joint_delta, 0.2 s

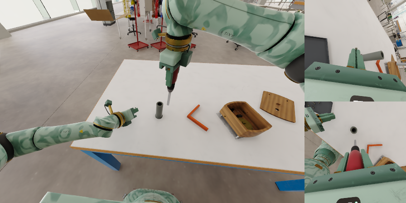R joints 112 15 -81 89 142 -129 61, 500 -35 1070, 8 -2 -100, 86 -50 8, 35. L joints 50 52 -74 127 14 -60 -57, 507 133 848, 79 -36 -50, -3 -83 56, 2. Torso joints 265. Base. Head 6 48. Camera 176 8 1299, 67 6 -74, 10 -100 0

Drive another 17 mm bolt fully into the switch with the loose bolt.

R502409508399509492500490 L473491481497341526464502
